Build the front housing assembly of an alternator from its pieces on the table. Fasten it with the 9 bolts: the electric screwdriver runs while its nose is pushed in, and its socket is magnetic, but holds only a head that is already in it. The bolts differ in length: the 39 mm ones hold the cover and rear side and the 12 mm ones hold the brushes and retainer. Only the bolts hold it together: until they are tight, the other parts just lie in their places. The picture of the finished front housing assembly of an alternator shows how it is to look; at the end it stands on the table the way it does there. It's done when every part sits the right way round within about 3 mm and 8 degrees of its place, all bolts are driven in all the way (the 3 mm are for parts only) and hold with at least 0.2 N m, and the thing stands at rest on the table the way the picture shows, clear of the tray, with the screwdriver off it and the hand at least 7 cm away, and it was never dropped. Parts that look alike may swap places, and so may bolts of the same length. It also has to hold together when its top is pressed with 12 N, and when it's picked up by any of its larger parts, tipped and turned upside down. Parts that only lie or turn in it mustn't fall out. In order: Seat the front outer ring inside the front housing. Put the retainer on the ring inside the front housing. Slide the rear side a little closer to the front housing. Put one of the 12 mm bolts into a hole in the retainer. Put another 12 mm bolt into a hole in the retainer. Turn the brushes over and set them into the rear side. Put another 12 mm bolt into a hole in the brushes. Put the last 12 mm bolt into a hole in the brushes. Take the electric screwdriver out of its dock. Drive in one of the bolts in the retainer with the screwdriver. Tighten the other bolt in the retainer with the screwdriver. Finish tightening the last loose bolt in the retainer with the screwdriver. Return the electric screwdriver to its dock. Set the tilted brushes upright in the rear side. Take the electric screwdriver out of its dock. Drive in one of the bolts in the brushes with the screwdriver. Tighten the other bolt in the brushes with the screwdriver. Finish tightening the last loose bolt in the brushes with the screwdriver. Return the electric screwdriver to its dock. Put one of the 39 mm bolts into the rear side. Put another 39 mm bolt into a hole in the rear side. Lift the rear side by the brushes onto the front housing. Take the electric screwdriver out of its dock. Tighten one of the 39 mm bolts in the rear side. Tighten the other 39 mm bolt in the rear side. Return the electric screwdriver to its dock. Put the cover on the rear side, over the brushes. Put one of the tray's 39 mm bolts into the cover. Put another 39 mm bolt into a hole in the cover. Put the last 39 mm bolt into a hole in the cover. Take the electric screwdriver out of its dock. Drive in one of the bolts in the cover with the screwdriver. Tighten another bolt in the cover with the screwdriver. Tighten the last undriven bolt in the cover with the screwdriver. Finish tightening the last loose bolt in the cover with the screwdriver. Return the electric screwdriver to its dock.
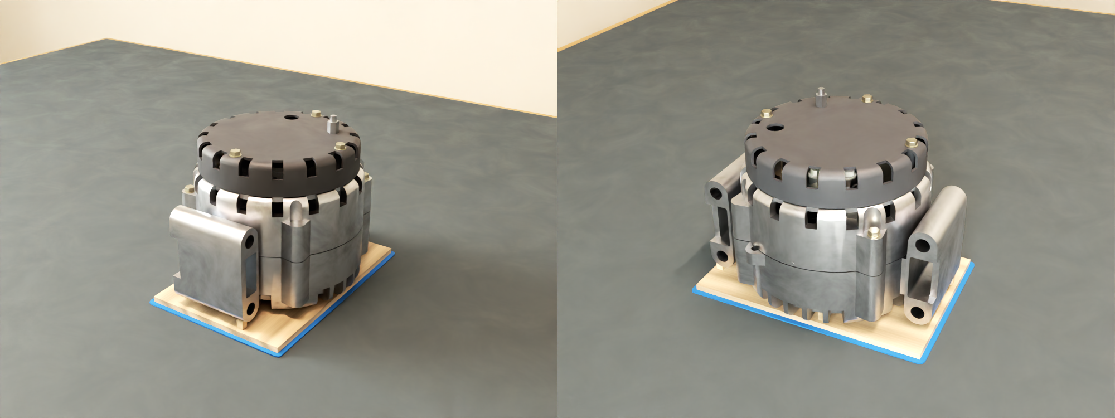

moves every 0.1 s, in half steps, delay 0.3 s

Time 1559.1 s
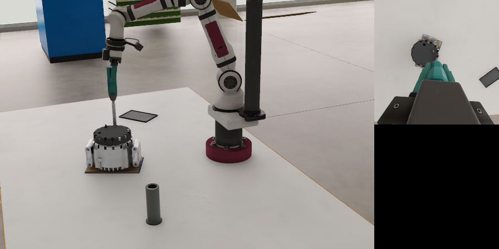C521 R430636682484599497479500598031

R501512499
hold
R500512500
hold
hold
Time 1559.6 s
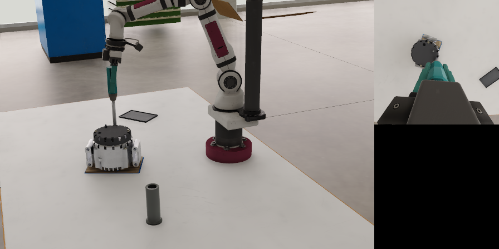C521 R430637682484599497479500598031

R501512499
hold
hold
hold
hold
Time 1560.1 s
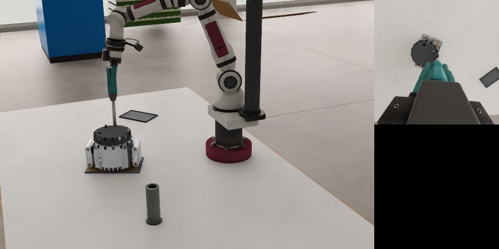C521 R430637682484599497479500598031

hold
hold
hold
hold
hold
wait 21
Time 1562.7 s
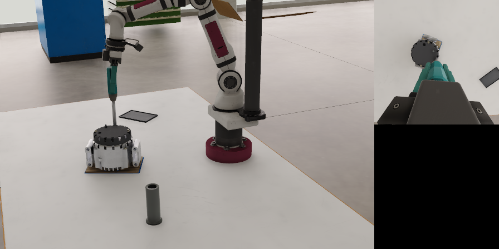C521 R430637682484599497479500598031

hold
hold
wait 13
R501504501
R501476501
R503452497
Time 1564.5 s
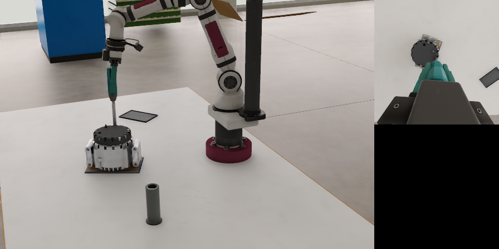C521 R430637682484599497479500598031

R515458475
R528474453
R540490442
R545502443
R539506454
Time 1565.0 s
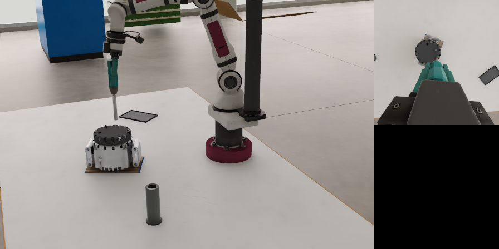C521 R433629677485599497479500598031

R527504467
R513502485
R504500496
hold
hold
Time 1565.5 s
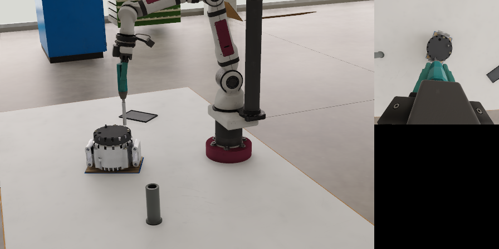C521 R442630666485599496479500598031

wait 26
R504500502
R510504505
R511508506
R507512505
R501514501
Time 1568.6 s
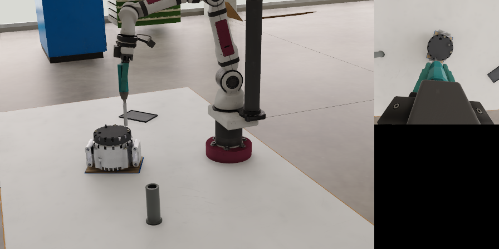C521 R443631667485599496479501598031

R501512499
R501506499
R500504500
hold
R501502501
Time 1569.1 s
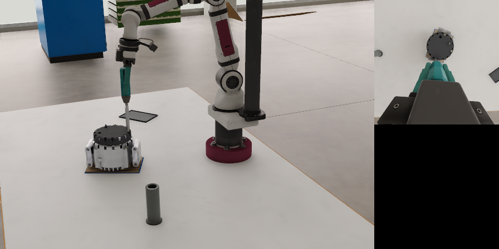C521 R444634667485599496479500598031

R501504501
R500506500
R500506500
R500502500
R500504500
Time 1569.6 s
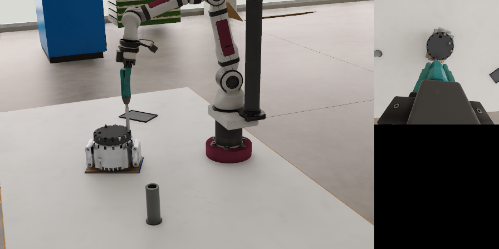C521 R444635667485599496479500598031

hold
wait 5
R500506500
R500508500
R500508500
R500508500
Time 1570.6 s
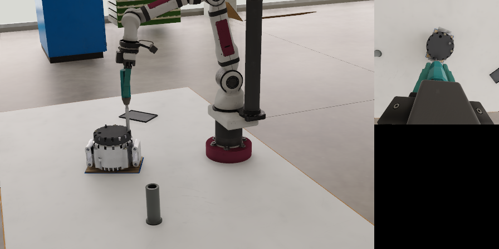C521 R443636667485599496479501598031

R500508500
R500508500
R500508500
R500510500
hold
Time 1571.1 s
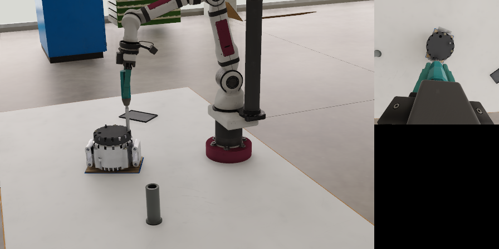C521 R444636667485599496479501598031

hold
hold
R500510500
hold
hold
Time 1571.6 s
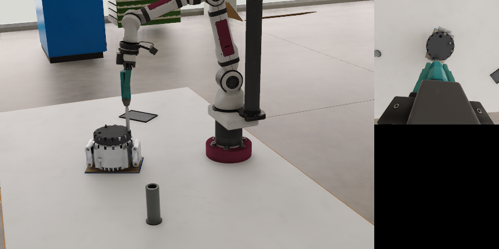C521 R444637667485599496479500598031

R500510500
hold
R500512500
hold
R500510500
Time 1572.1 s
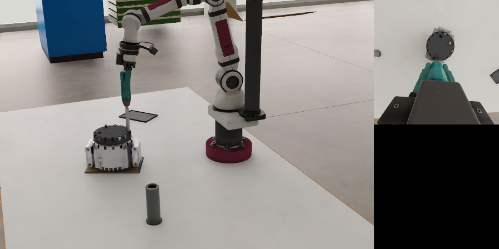C521 R443637667485599496478500598031

hold
hold
hold
hold
R500512500
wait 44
R500508500
R500484500
R501454499
R510454478
R515470451
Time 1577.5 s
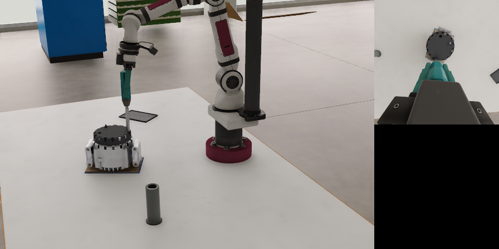C521 R443636667485599496479500598031

R522488426500498500500
R524500411
R524506402497498500500
R524508402497498500500
R523508401497498500500
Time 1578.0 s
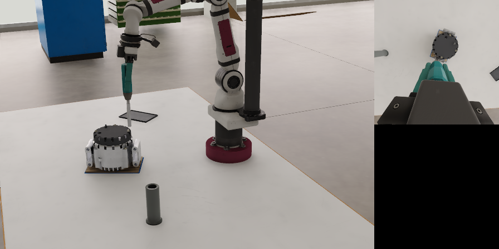C521 R447629655485599497478500598031

R525508399497496500500
R523506398
R522504396
R522506396
R523506398497498500500
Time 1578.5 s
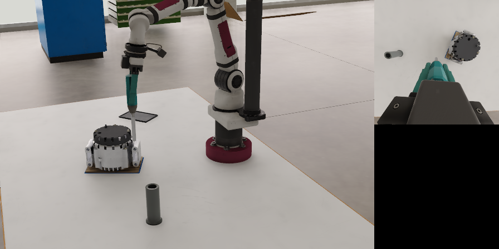C521 R454631628485599497477499597031

R526506398
R529508398497498500500
R533508400
R533508400497498500500
R534506407
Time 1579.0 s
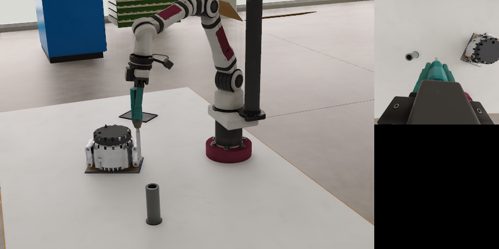C521 R460634601485599497476499597031

R534506418
R526512439
R513520461497498500500
R505524482
R502528493
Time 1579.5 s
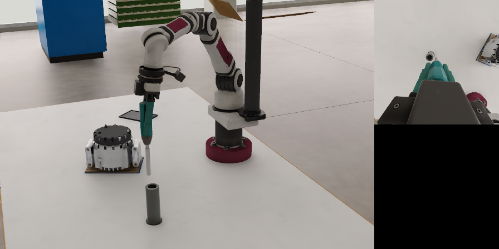C521 R469636576485599497475499597031

R500532497
R500536500
R501548501
R501560501
R500568500
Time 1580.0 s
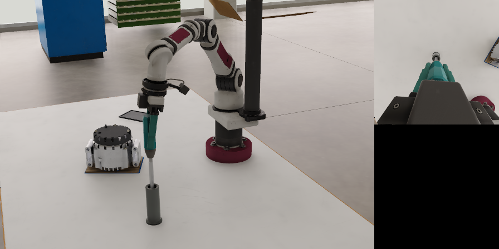C521 R470644573485599496474500597031

R501568501
R501552501
R500534500
R499524501
R500520503
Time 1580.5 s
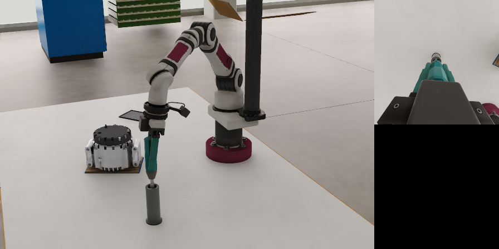C521 R470662573485599496474500597031

R500510500
hold
hold
hold
hold
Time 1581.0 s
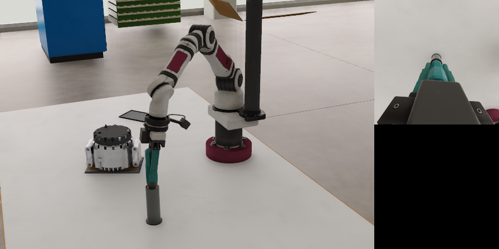C521 R470667573485599496474501597031

hold
hold
R501502501500500500525
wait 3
R500500500
hold
R500496500
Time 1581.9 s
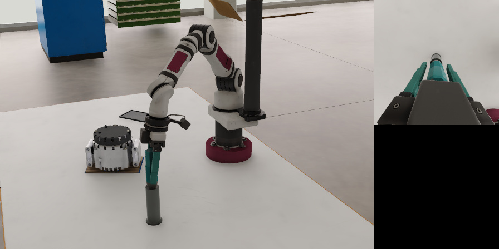C521 R470667573485599495474501597056

R501482501
R506464503
R508446503
R510434502
R510432502
R510438502
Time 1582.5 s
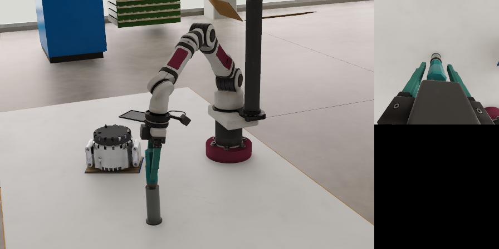C521 R471662573485599495474501597056

R508452500
R506466500
R503482500
hold
hold
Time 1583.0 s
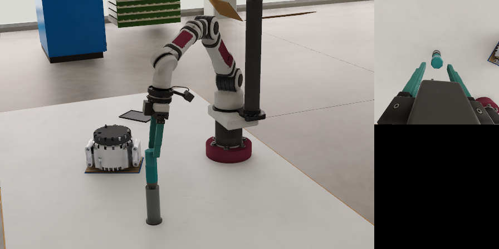C521 R473645574485599495474501597056

hold
hold
hold
hold
hold
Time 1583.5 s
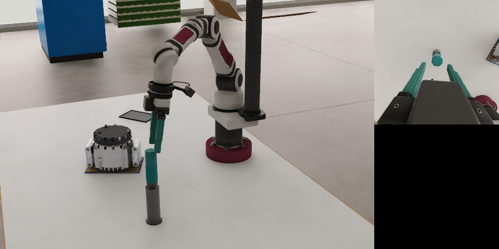C521 R473644574485599495474501597056

hold
hold
hold
hold
hold
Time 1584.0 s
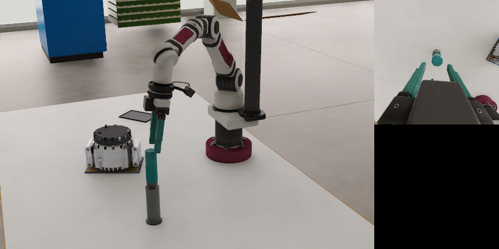C521 R473645574485599495474501597056

done
